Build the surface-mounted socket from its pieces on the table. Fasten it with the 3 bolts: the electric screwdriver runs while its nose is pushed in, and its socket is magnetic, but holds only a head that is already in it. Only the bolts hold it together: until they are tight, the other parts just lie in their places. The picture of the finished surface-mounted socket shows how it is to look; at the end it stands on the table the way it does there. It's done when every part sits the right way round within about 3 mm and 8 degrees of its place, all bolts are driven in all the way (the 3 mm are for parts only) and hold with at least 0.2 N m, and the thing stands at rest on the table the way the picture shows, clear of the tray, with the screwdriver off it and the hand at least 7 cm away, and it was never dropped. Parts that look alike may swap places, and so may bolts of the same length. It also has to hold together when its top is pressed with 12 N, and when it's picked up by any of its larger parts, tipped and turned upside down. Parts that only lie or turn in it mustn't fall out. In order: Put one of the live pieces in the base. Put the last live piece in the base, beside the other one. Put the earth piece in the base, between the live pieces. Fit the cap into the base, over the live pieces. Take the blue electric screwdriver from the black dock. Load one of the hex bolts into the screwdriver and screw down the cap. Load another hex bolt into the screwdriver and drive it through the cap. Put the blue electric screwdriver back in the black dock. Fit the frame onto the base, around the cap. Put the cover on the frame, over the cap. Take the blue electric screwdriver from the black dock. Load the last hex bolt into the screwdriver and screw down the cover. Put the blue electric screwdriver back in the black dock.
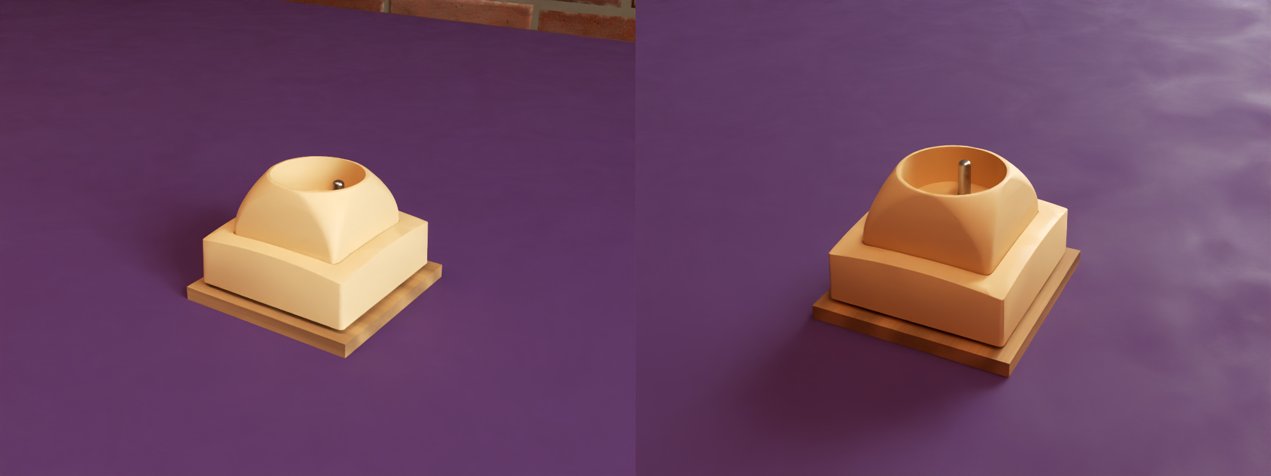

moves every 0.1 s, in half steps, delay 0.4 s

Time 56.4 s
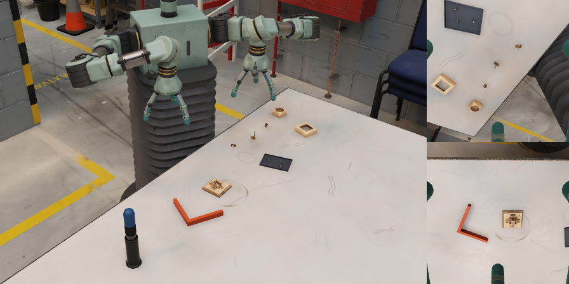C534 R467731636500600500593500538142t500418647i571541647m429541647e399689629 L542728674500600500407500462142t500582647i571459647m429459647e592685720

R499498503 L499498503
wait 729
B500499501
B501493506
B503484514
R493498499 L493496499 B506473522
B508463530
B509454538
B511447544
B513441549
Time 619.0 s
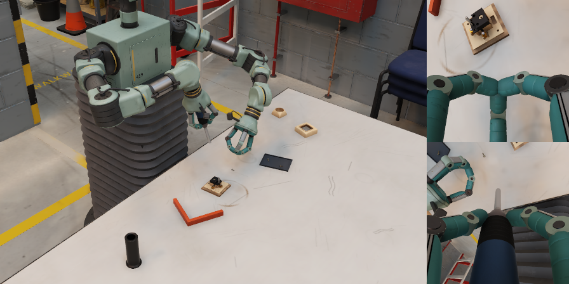C534 R495739636521593529403518513024t500479645i517509644m483510644e425694580 L526782649463575445419503559000t500508632i507496632m493496633e548735752

Rt498518491 L495510491528558445500
Rt498518491i480490488 L497512492530558451500i501500500
Rt498518491 L497518492531556455500e476434394
Rt498518491 L496524495528546465500e471436401
Rt498518491 L498530497523534474500e470450417
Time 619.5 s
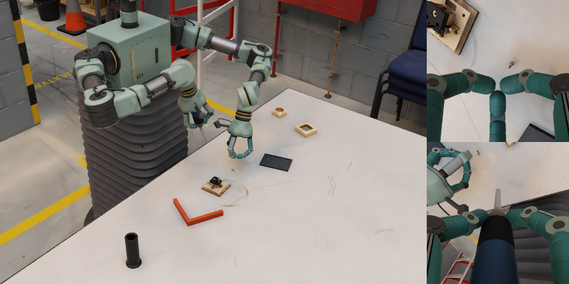C534 R492739636521593530402517513024t500479645i517509644m483510644e423694579 L526786647487594468457523587008t500512632i510494633m490494633e550721734

Rt498518491e500498500 L499530498515522483500
Rt498518491 L498526501
Rt498518491 L500516503
Rt498518491
Rt498518491
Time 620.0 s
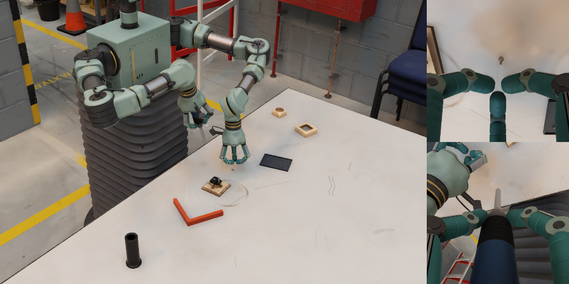C534 R492739636521593530402517513024t500479645i517509644m483510644e423694579 L526792646509599490500510599010t500513632i511494633m489494633e546707713

Rt498518491
Rt498518491 L498498501
Rt498518491
Rt498518491
Rt498518491
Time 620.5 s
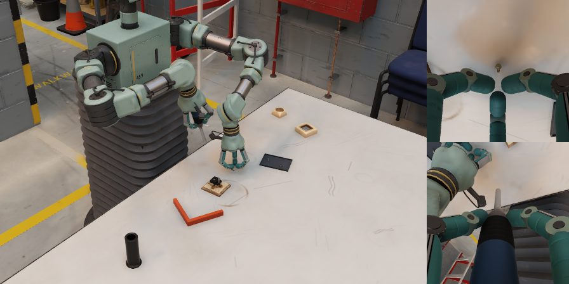C534 R492739636521593530402517513024t500479645i517509644m483510644e423693579 L527796646512599493505507600010t500513632i511494633m489494633e544707709

Rt498518491
Rt498518491
Rt498518491
Rt498518491
Rt498518491
Rt498518491
Rt498518491
Rt498518491
Rt498518491
Rt498518491
Rt498518491
Rt498518491
Rt498518491
Rt498518491
Rt498518491 L500500503
Rt498518491 L500504503
Rt498518491 L500510503500502500500
Rt498518491 L500514503
Rt498518491 L500516503
Rt498518491 L500514503
Rt498518491 L500508503
Rt498518491
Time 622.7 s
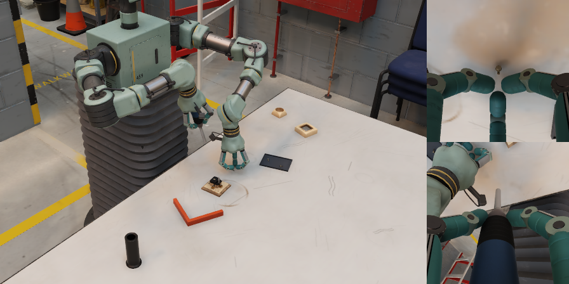C534 R492739636521593530402517513024t500479645i517509644m483510644e423693579 L527797646512599493505507600010t500513632i511494633m489494633e544708709

Rt498518491
Rt498518491
Rt498518491
Rt498518491
Rt498518491
Rt498518491i480489488
Rt498518491
Rt498518491
Rt498518491
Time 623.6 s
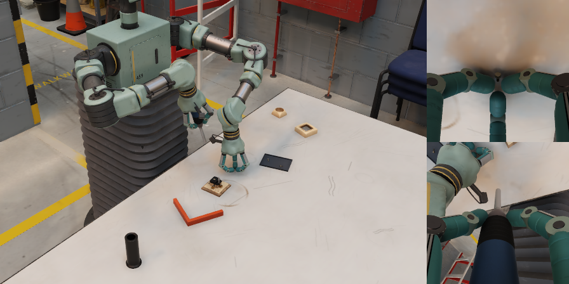C534 R492739636521593530402517513024t500479645i517509644m483510645e423693579 L527800646512599493506507600010t500513632i511494633m489494633e543710709

Rt498518491m525482482
Rt498518491
Rt498518491
Rt498518491m524483483
Rt498518491
Rt498518491m525483483
Rt498518491m525483482 L500498503501500502500
Rt498518491
Rt498518491 L500500503
Rt498518491 L498504501498502501500
Rt498518491m525483483 L498506501
Rt498518491 L500508503
Rt498518491 L500506503
Rt498518491
Rt498518491 L500496503i501499501
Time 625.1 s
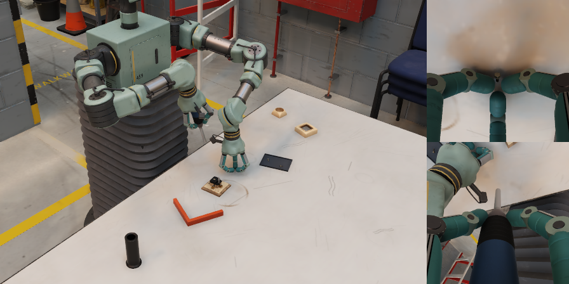C534 R492739636521593530402517513024t500479645i517509644m483510644e423693579 L527800646511599493506506600010t500513632i511494633m489494633e543710709

Rt498518491 Lt500501501
Rt498518491
Rt498518491
Rt498518491
Rt498518491
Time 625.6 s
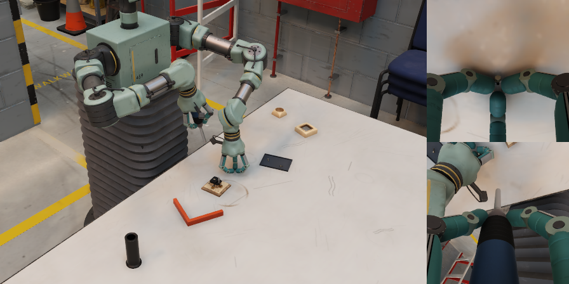C534 R492739636521593530402518513024t500479645i517509644m483510645e423693579 L527801646511599493506507600010t500513632i511494632m489494633e543711709

Rt498518491 Lt500499500i499500500m501501500
Rt498518491 L498500504t500495500i496503500m504503500
Rt498518491 L498502504
Rt498518491 L498506504t500495500i496503500m505502500
Rt498518491 L500506503t500495500i496503500m505502500
Rt498518491 Li496503500
Rt498518491 Lt500498498i496503497m505503496
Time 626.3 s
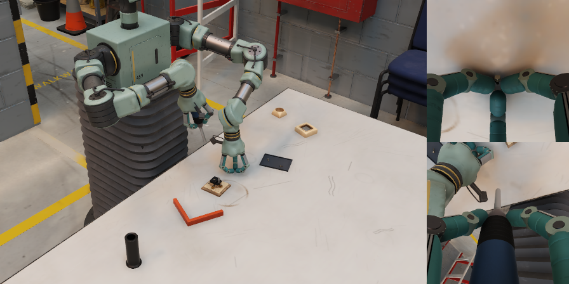C534 R492739636521593530402517513024t500479645i517509644m483510645e423693579 L527801646511599492506507600006t500511633i509494633m491495633e544711709

Rt498518491 Lt500498497m505503495
Rt498518491 Lt500496497i494504496m507504495
Rt498518491 L500504503i494503497
Rt498518491
Rt498518491
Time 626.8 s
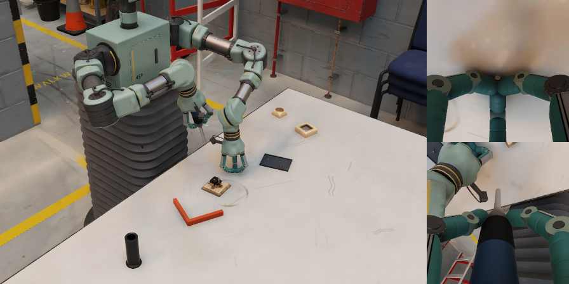C534 R492739636521593530402518513024t500479645i517509644m483510645e423693579 L527801646511599492506507600000t500508633i507496633m494496633e544711710

Rt498518491
Rt498518491
Rt498518491
Rt498518491 Le493484485
Rt498518491
Rt498518491 L500500503
Rt498518491 L500494503
Rt498518491 L500484503
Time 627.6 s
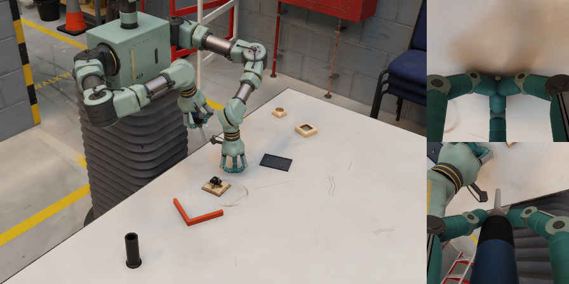C534 R492739636521593530402517513024t500479645i517509644m483510645e423693579 L527801646511599492506507600000t500508632i507496632m495497633e543711709

Rt498518491 L500474503
Rt498518491 L500470503
Rt498518491 L497474502
Rt498518491 L498484501
Rt498518491 L498492501
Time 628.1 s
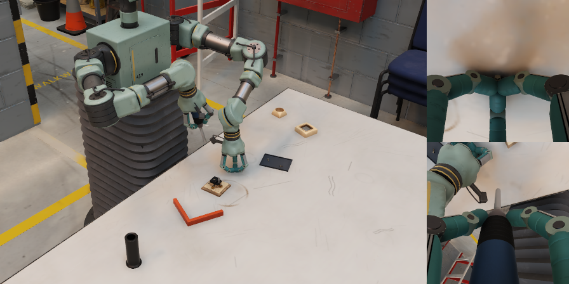C534 R492739635521593530402517513024t500479645i517509644m483510645e423693579 L527800646511599493506507600000t500508633i507496633m494497633e543708708

Rt498518491
Rt498518491
Rt498518491
Rt498518491
Rt498518491
Rt498518491
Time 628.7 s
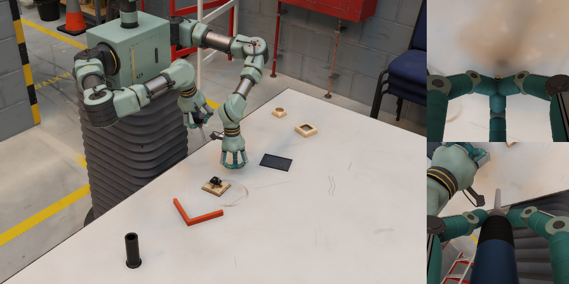C534 R492739636521593530402517513024t500479645i517509644m483510645e423693579 L527797646511599493506507600000t500508633i507496633m494497633e543705709

Rt498518491
Rt498518491
Rt498518491
Rt498518491
Rt498518491
Rt498518491
Rt498518491
Rt498518491
Rt498518491
Rt498518491
Rt498518491
Rt498518491
Rt498518491
Rt498518491
Rt498518491
Rt498518491
Rt498518491
Rt498518491
Rt498518491
Rt498518491
Rt498518491
Rt498518491
Rt498518491
Rt498518491
Rt498518491
Rt498518491
Rt498518491
Rt498518491
Rt498518491
Rt498518491
Rt498518491
Rt498518491
Rt498518491i480488487
Rt498518491
Rt498518491
Rt498518491
Rt498518491
Rt498518491
Rt498518491
Rt498518491
Rt498518491
Rt498518491
Rt498518491
Rt498518491
Rt498518491
Rt498518491
Rt498518491
Rt498518491
Rt498518491
Rt498518491
Rt498518491i480489487
Rt498518491
Rt499518491
Rt499518491
Rt499518491
Rt499518491
Rt499518491
Rt499518491
Rt499518491
Rt499518491
Rt499518491
Rt499518491
Rt499518491
Rt499518491
Rt499518491
Rt499518491
Rt499518491
Rt499518491
Rt499518491
Rt499518491
Rt499518491
Rt499518491
Rt499518491
Rt499518491
Rt499518491
Rt499518491
Rt499518491
Rt499518491
Rt499518491
Rt499518491
Rt499518491
Rt499518491
Rt499518491
Rt499518491
Rt499518491
Rt499518491
Rt499518491
Rt499518491
Rt499518491
Rt499518491
Rt499518491
Rt499518491
Rt499518491
Rt499518491
Rt499518491
Rt499518491
Rt499518491
Rt499518491
Rt499518491
Rt499518491
Rt499518491
Rt499518491
Rt499518491
Rt499518491
Rt499518491
Rt499518491
Rt499518491
Rt499518491
Rt499518491
Rt499518491
Rt499518491
Rt499518491
Rt499518491
Rt499518491
Rt499518491
Rt499518491
Rt499518491
Rt499518491
Rt499518491
Rt499518491m524482483
Rt499518491
Rt499518491
Rt499518491m524483483
Rt499518491
Rt499518491
Rt499518491
Rt499518491
Rt499518491
Rt499518491
Rt499518491
Rt499518491
Rt499518491
Rt499518491
Rt499518491
Rt499518491
Rt499518491
Rt499518491
Rt499518491
Rt499518491
Rt499518491
Rt499518491
Rt499518491
Rt499518491
Rt499518491
Rt499518491
Rt499518491
Rt499518491
Rt499518491
Rt499518491
Rt499518491
Rt499518491m525483483
Rt499518491
Rt499518491
Rt499518491
Rt499518491
Rt499518491
Rt499518491
Rt499518491
Rt499518491
Rt499518491
Rt499518491
Rt499518491
Rt499518491 L500494503497494502500
Rt499518491 L501492504493488508500
R505496503503504500500t499518491 L501488507487476515500
R518496504506512501500t499518491 L500482510479464524500
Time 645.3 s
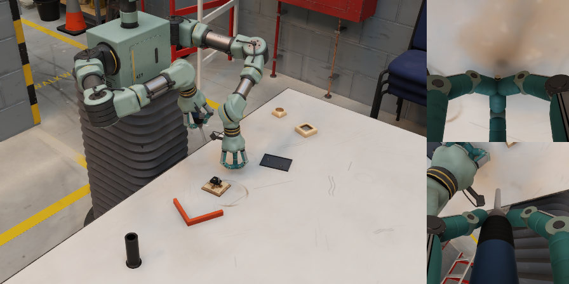C534 R492739636521593530402517513024t500479645i517509644m483510645e423693579 L527797646511599493506507600000t500508633i507496633m494497633e543705709

R539496505510528503500t499518491 L501476512472452535500
R563494506515544503500t499518491 L503474513469444542500
R577496508520552502500t499518491 L504472515470440549500
R580500511522554503500t499518491 L501472514472440552500
R567508514520544502500t499518491 L501472514474442558500
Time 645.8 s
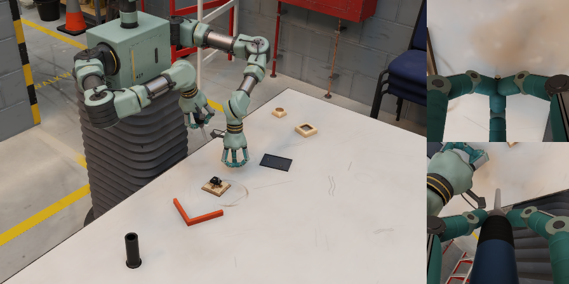C534 R494739636522593531403517518024t500479645i517509644m483510645e423694579 L527795647502599485489516598000t500508633i507496633m494497633e546706715

R551514513514532502500t499518491 L500472513478444560500
R532522515507518499500t499518491 L501472512482446565500
R518526514t499518491 L501472512486450567500
R510522513t499518491 L501474512489452570500
R505516509t499518491 L499474511491456573500
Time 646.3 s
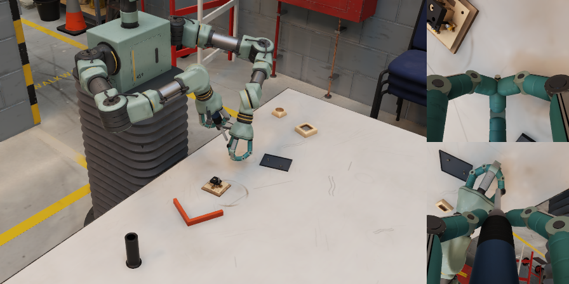C534 R510740638531589535415509552024t500479645i517509644m483510645e431699582 L526789649478589460440520578000t500508633i507496633m494497633e552717737

R501508507t499518491 L500474510493460572500
R498502504t499518491 L499476508496466569500
Rt499518491 L498480507499474557500
Rt499518491 L497484505499482541500
Rt499518491 L498488504500490526500
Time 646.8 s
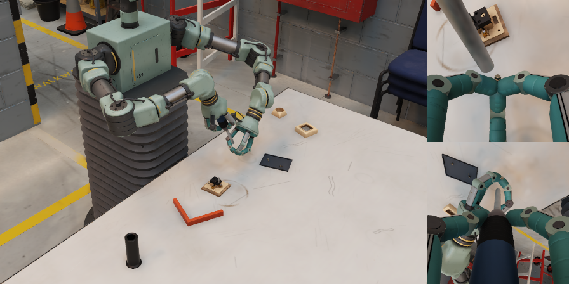C534 R514745640533588535418508557024t500479645i517509644m483510645e435703583 L526783650455566440414486548000t500507633i507496633m494497633e550729754

Rt499518491
R497496500t499518491
Rt499518491 L497498500498500501500
Rt499518491
Rt499518491
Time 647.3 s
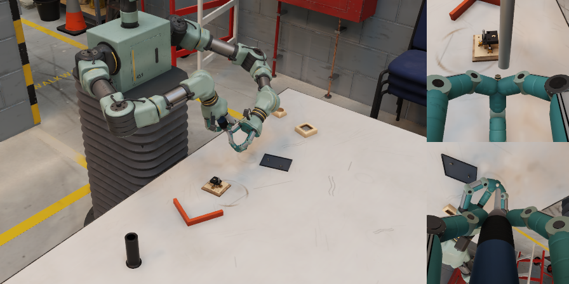C534 R514746640533588535418508557024t500479645i517509644m483510645e436704584 L526779651446548431417456534000t500507633i507496633m494497633e546737760

Rt499518491 L496496501
Rt499518491
Rt499518491
Rt499518491
Rt499518491
Rt499518491
Rt499518491
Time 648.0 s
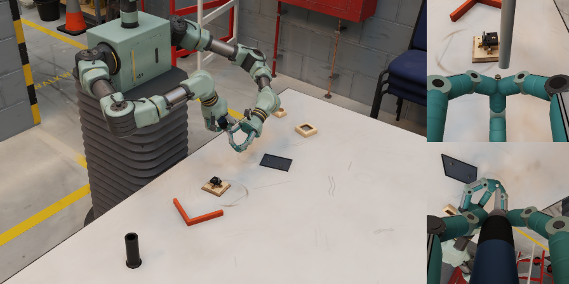C534 R514746640533588535418508557024t500479645i517509644m483510645e436704584 L526779651445547431418455535000t500507633i507496633m494497633e546738761

Rt499518491
Rt499518491
Rt499518491
Rt499518491
Rt499518491
Rt499518491
Rt499518491
Rt499518491
Rt499518491
Rt499518491
Rt499518491
Rt499518491
Rt499518491
Rt499518491
Rt499518491
Rt499518491
Rt499518491 L497494502
Rt499518491 L497490505
Rt499518491 L494484505
Rt499518491 L492482503
Rt499518491 L491482502
Rt499518491 L496486501
Rt499518491 L496490501
Rt499518491 L497494500
Rt499518491
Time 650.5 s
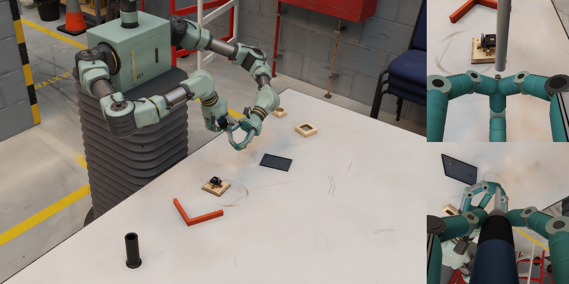C534 R514746640533588535418508557024t500479645i517509644m483510645e436704584 L526777652445547431418455535000t500507633i507496633m494497633e546737762

Rt499518491 L497496500
Rt499518491
Rt499518491
Rt499518491 L496496498
Rt499518491
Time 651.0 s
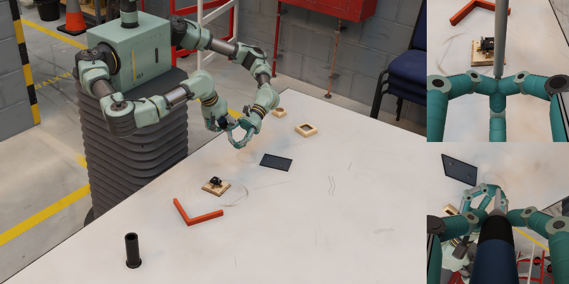C534 R514746640533588535418508557024t500479645i517509644m483510645e436704584 L525775652445547431418455535000t500507633i507496633m494497633e546737762

Rt499518491
Rt499518491
Rt499518491 L494498499
Rt499518491
Rt499518491
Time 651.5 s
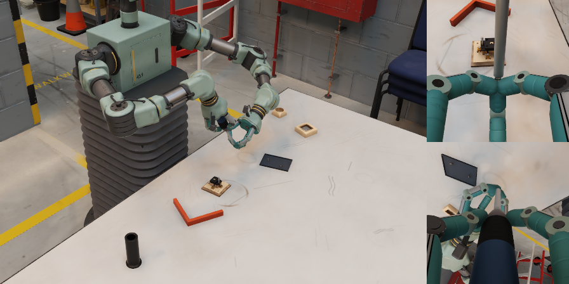C534 R514746640533588535418508557024t500479645i517509644m483510644e436704583 L525775652445547431418455535000t500507633i507496633m494497633e546737762

Rt499518491 L497498500
Rt499518491
Rt499518491 L497498500
Rt499518491
Rt499518491 L496496498
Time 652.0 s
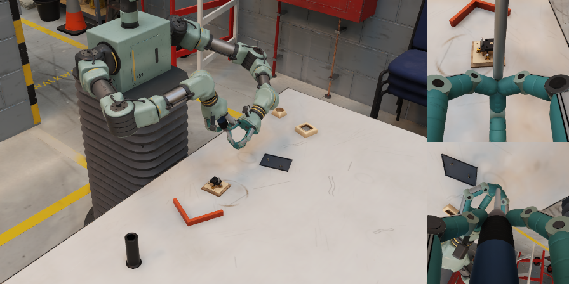C534 R514746640533588535418508557024t500479645i517509644m483510645e436704583 L525775651445547431418455535000t500507633i507496633m494497633e546737761

Rt499519491
Rt499519491 L496498498
Rt499519491
Rt499519491
Rt499519491
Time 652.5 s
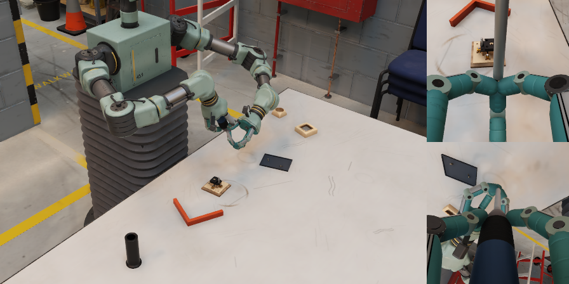C534 R514746640533588535418508557024t500479645i517509644m483510644e436704583 L525775651445547431418455535000t500507633i507496633m494497633e546737761

Rt499519491 L496496498
Rt499519491
Rt499519491 L497494500
Rt499519491
Rt499519491 L498494504
Rt499519491
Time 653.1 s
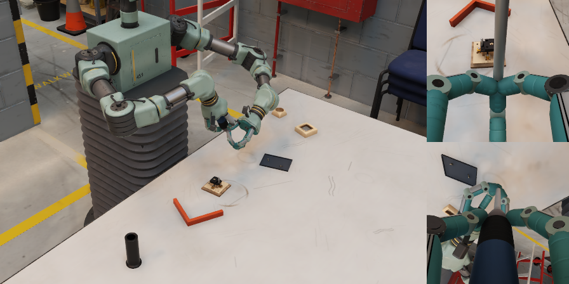C534 R514746640533588535418508557024t500479645i517509644m483510645e436704584 L525775651445547431418455535000t500507633i507496633m494497633e546737761

Rt499519491i480489488
Rt499519491 L498496501
Rt499519491
Rt499519491
Rt499519491
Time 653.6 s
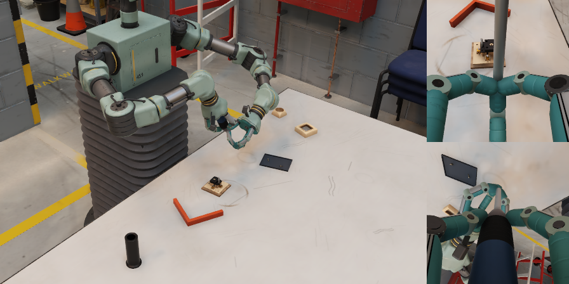C534 R514746640533588535418508557024t500479645i517509644m483510645e436704584 L525775651445547431418455535000t500507633i507496633m494497633e546737761

Rt499519491
Rt499519491
Rt499519491
Rt499519491m524483483
Rt499519491
Rt499519490 L498500501
Rt499519490
Rt499519490 L500504503
Rt499519490 L501506504i495503497m505503496
Rt499519491 L502510506t500497498i496503497
